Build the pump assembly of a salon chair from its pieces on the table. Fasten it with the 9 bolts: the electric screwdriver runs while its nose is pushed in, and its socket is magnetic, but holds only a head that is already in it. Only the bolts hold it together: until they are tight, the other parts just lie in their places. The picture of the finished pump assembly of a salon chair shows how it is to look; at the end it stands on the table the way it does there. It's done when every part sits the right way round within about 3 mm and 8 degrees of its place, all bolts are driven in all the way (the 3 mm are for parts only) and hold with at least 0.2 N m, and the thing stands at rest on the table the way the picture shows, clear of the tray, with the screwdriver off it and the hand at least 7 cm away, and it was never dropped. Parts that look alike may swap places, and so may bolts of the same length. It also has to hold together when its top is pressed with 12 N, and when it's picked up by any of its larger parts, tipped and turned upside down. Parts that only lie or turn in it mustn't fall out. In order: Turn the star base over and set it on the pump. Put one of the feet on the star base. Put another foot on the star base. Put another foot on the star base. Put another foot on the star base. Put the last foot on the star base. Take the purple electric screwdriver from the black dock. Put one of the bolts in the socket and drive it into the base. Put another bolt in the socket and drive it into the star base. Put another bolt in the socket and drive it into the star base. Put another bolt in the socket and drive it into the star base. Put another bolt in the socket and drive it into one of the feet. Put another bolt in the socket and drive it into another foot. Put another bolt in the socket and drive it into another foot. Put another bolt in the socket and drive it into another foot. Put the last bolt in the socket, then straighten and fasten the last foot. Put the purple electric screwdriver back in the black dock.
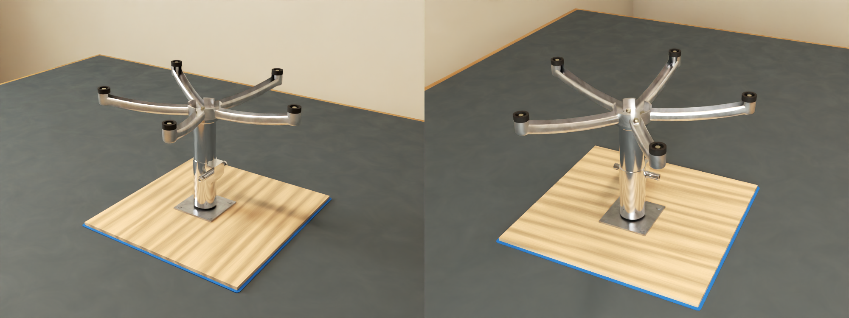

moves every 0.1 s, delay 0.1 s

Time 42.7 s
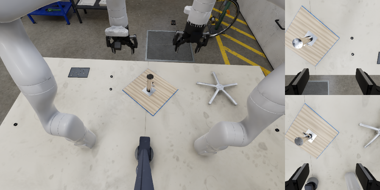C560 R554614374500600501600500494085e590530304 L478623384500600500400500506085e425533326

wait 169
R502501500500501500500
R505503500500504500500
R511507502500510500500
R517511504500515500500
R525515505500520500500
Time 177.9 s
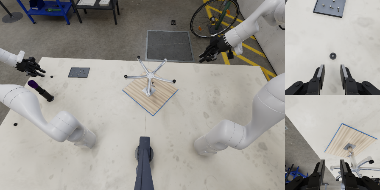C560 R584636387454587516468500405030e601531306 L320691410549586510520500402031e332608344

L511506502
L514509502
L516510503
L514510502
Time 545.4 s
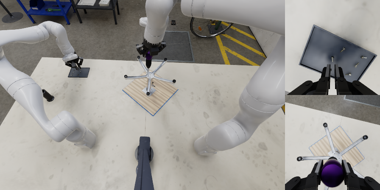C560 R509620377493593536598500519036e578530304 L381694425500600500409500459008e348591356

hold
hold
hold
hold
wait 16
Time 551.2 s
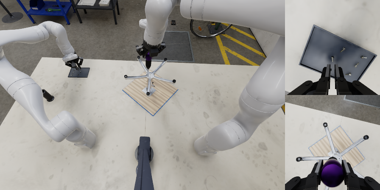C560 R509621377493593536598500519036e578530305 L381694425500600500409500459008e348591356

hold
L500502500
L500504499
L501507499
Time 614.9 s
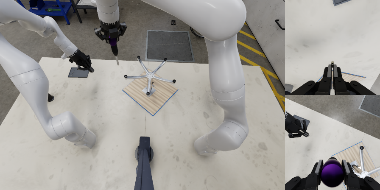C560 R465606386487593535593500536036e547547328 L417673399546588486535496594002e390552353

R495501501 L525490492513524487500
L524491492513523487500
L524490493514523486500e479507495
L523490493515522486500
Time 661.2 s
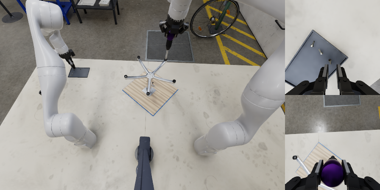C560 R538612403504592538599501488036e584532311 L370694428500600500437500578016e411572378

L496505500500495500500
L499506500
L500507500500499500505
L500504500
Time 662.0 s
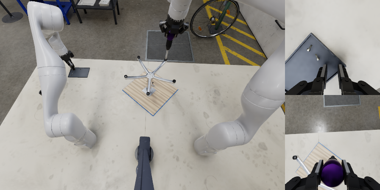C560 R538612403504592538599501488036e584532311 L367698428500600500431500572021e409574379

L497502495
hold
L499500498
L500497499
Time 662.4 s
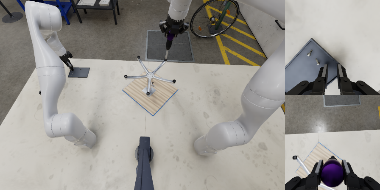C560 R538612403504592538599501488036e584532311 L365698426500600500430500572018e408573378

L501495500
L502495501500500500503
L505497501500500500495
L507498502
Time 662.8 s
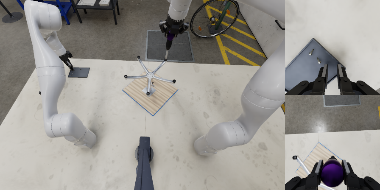C560 R538612403504592538599501488036e584532311 L366696426500600500430500572018e408573378

L509497503500501500489
L509496502
L508497501
L506498501
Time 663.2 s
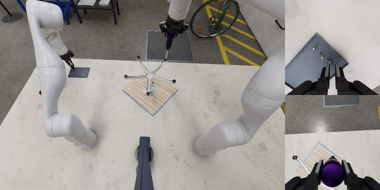C560 R538612403504592538599501488036e584532311 L369695426500600500431500572010e411572378

L503499501
hold
hold
hold
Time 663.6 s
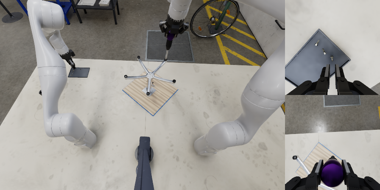C560 R538612403504592538599501488036e584532311 L371694427500600500431500572010e412571377

hold
hold
hold
hold
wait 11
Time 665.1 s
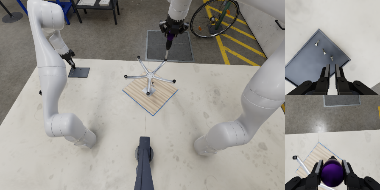C560 R538612403504592538599501488036e584532311 L371694427500600500431500572010e412571377

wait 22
R500503500
R500505500
hold
R500504500
R500505500
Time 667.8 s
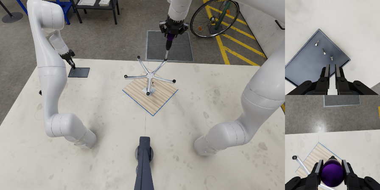C560 R538612403504592538599501488036e584531310 L371694427500600500431500572010e412571377

hold
hold
hold
hold
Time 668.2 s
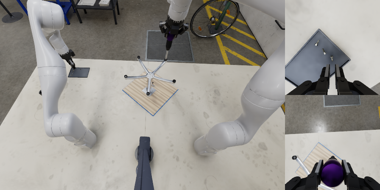C560 R538612403504592539599501488036e584531310 L371694427500600500431500572010e412571377

hold
hold
R500505500
hold
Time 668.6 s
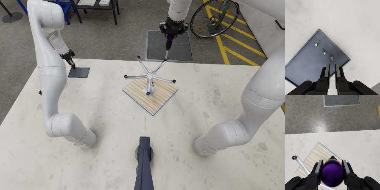C560 R538613403504592538599501488036e584531310 L371694427500600500431500572010e412571377

R500505500 L500501500500498500500
R500505500 L500503499500496500500
L499506499500495500500
R500506500 L498509498500494500500
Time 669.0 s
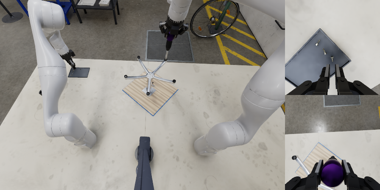C560 R538613403504592539599501488036e584531310 L371695427500600500428500570010e412571378

L498509498500493500500
L499509498500494500500
L500507500500496500500
L500505500
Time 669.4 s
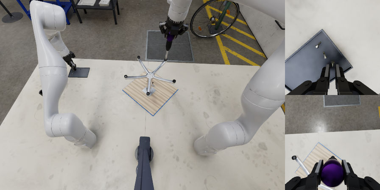C560 R538613403504592539599501488036e584531310 L370699426500600500422500563010e412573379

L500503500
L500503500500500500497
L500503500500500500495
R500506500 L500503500500500500495
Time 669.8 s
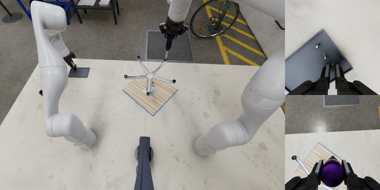C560 R538613403504592539599501488036e584531311 L370699426500600500422500562002e412574379

L500503499
hold
hold
hold
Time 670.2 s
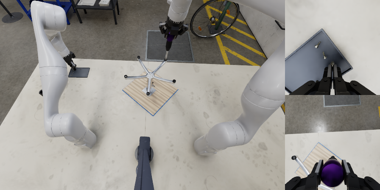C560 R538613403504592539599501488036e584531311 L370699427500600500422500562002e412574379

hold
R500506500
hold
hold
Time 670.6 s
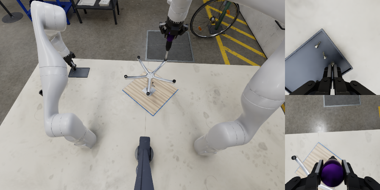C560 R538613403504592539599501488036e584531311 L370699427500600500422500562002e412574379

hold
R500506500
hold
hold
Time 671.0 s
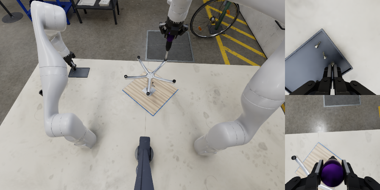C560 R538614403504592539599501488036e584531311 L370699427500600500422500562002e412574379

hold
R500506500
hold
hold
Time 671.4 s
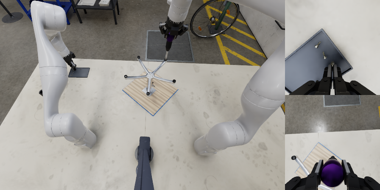C560 R538614403504592539599501488036e584532311 L370699427500600500422500562002e412574379

R500506500
R501507500
hold
hold
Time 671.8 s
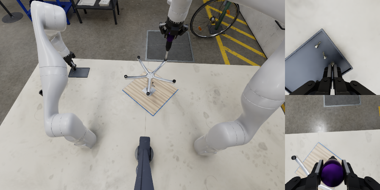C560 R538614403504592539599501489036e584532311 L370699427500600500422500562002e412574379

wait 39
R500506500
hold
hold
hold
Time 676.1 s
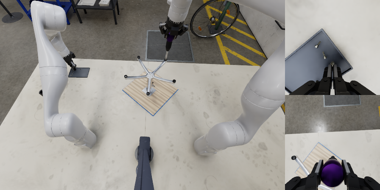C560 R538614403504592539599501488036e584531311 L370699427500600500422500562002e412574379

hold
hold
hold
hold
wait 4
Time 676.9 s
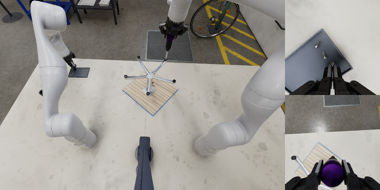C560 R538614403504592539599501488036e584531311 L370699427500600500422500562002e412574379

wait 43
L501502499
R500505500 L501499499500501500500
R500502500 L503495498500504499500
R500498500 L506490497500508497500
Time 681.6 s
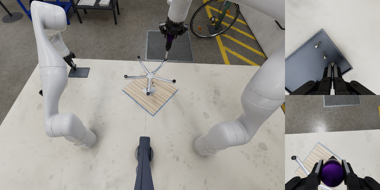C560 R538614403504592539599501488036e584531311 L370699426500600500422500562002e412574379

R498493500 L509485495500513495500
R494486498 L515484491499519493500
R485478496500499500500 L521483490500524491500
R473473494500497501500 L523484488501526490500
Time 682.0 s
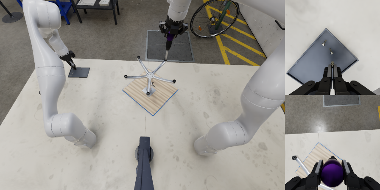C560 R538612403504592538599500488036e583532311 L374694424506600499435505576002e409569376

R465478493499495500500 L526485487501528489500
R456482490500492500500 L528485487502529488500
R450487488500490500500 L528485488504528488500
R448493488500489500500 L529486487505527488500
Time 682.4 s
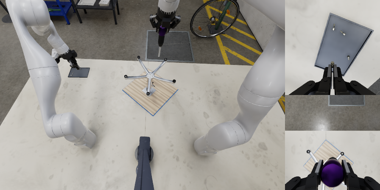C560 R524603400501593537600501496036e579533315 L385687418521598495473511596002e403563370

R448497488500489500500 L531487487506527487500
R448498488501489500500 L530487487507527487500
R448500488501489501500 L530487488508526488500
R450502488500489501500 L531487488509525488500
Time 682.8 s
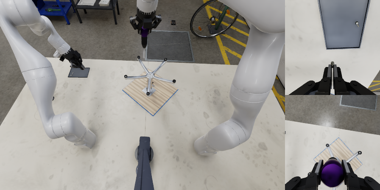C560 R501601395495593537599500512036e569537321 L397681412535593492515503599002e398559364

R450502488500489501500 L529488487510524487500
R451503488501489500500 L529489488511524487500
R453505489501490500500 L530489489511524487500
R458507491501492501500 L530489489512523487500
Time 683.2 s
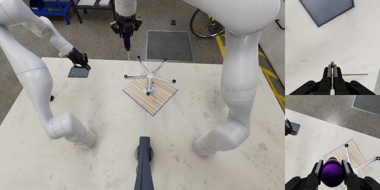C560 R480602390489593536596501528036e557542326 L410676406548587489549483585002e393557360

R465507493501494501500 L528489490514522487500
R475506495 L528490490515522487500
R484504496 L528489491515521487500
R493501498 L528490491516520487500
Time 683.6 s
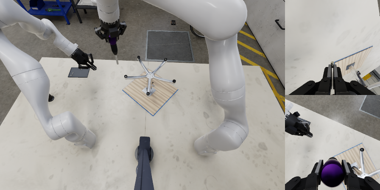C560 R464605387486592535593500537036e547547329 L422672402560579487569457558002e387556357

L527490491517520487500
R500500500 L525490490517519487500e477506493
L524490491517519487500e473509492
L522491491519518487500e468513492
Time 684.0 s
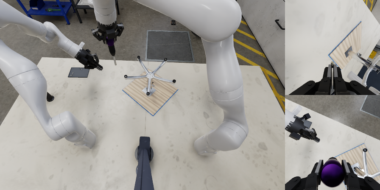C560 R462606387485592536593501536036e545548329 L433667398570570485571433523002e381557354

L522490492520518487500e468515492
L521491492520517487500
L521491493521516486500
L519492492521516486500
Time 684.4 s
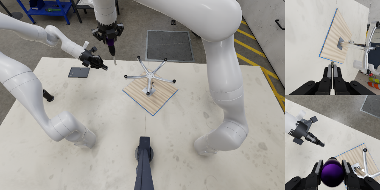C560 R462606386485592536593501536036e545548329 L443664395578560484558420483002e369563351

L517492493522515487500
L516491494523515487500
L514492494523514486500
L512493494524513486500
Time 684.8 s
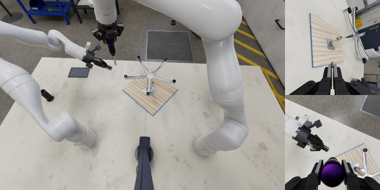C560 R462606386485592536593501536036e545548329 L451660392585549482533423446002e359570351

L510493495524512486500
L508492495525512486500
L506494495525511487500
L504494496525510487500
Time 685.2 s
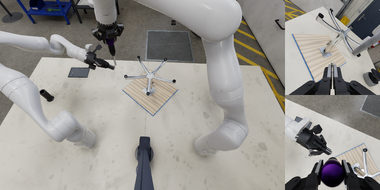C560 R462606386485592536593501536036e545548329 L455657390591537481505444417002e349582350

L503494497525510486500
L500495498524509487500
L500496497521508489500
L499497498516506492500
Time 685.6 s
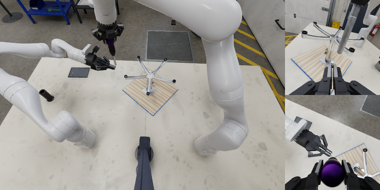C560 R462606386485592536593501536036e545548329 L457655389594526479484479403002e340596350

L499498499510504494500
L499499500505502497500
L500500500502501499500
hold
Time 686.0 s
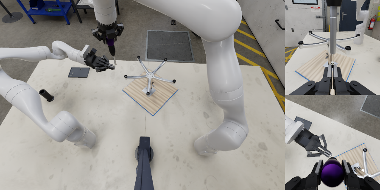C560 R462606386485592536593501536036e545548329 L457654388595521477477498403002e337604349

hold
hold
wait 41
L502499499
L504498499
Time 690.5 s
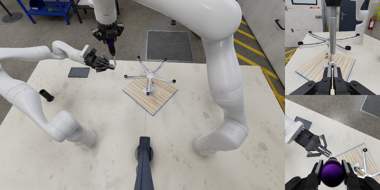C560 R462606386485592536593501536036e545548329 L457654388595521476476499403002e337604350

L506497498
L506497498
L505496498
L504496499
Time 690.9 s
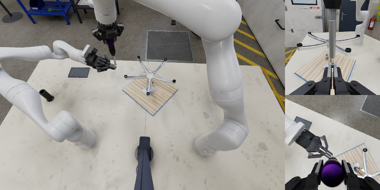C560 R462606386485592536593501536036e545548329 L459652388595520476476499403002e338603350

L502497500
L501497500
L500496500
L500496500
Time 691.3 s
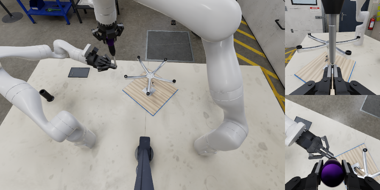C560 R462606386485592536593501536036e545548329 L460651387595521476476499403002e338602350

L499497501
hold
L499499499
L500499498
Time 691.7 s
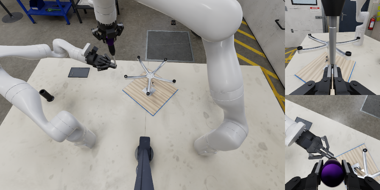C560 R462605386485592536593501536036e546548328 L460650388595521476476498403002e338601350

L501499498
L502499499
L502499501
L501499502
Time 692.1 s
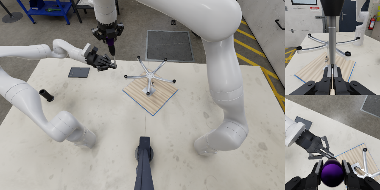C560 R462606386485592535593501536036e545548329 L460650387595521477476499403002e338601349

L499499502
L498499501
L498499500
L498499499
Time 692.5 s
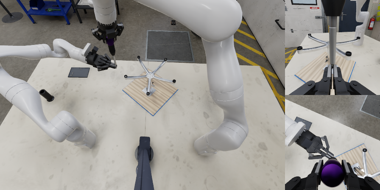C560 R462606386485592536593501536036e545548328 L460650388595521476476499403002e339601350

L499499497
L500499497
hold
hold
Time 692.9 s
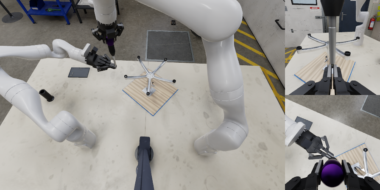C560 R462606386485592535593501537036e545548329 L460650387595521477476499403002e338601349

hold
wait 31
L500497501
L500495502
L500494502
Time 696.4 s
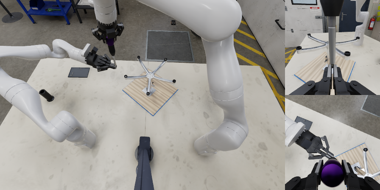C560 R462606386485592535593502536036e546548329 L460650387595521477476498403002e338601349

L500494501
L500495500500500498500
L500495500500500497500
L500497500499500494500
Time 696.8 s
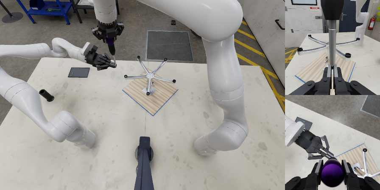C560 R462605387485592536593501536036e546548329 L460648387595521476476499403002e338600349

L501498500498500491500
L502499499497500489500
L502499499497500488500
L502499499498500490500
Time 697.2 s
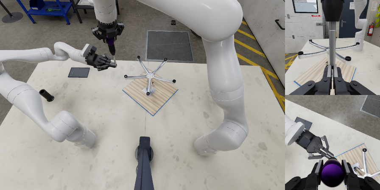C560 R463605387485592536593501536036e546548329 L460648387597510476476499403002e336610350

L501499500499500494500
L501500500
L501502499
L500502499
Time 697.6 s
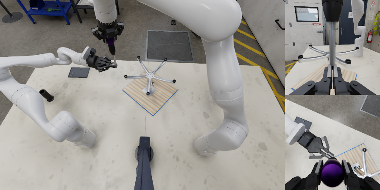C560 R463605387485592536593501536036e545548329 L461649387597500476476499403002e335619351

hold
hold
hold
hold
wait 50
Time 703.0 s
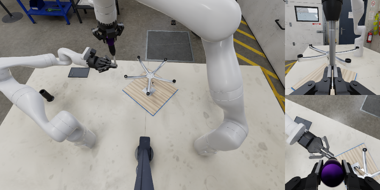C560 R462606387485592535593501536036e545548329 L461649387597500476476499403002e335619351

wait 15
L500499500500500499509
hold
hold
hold
hold
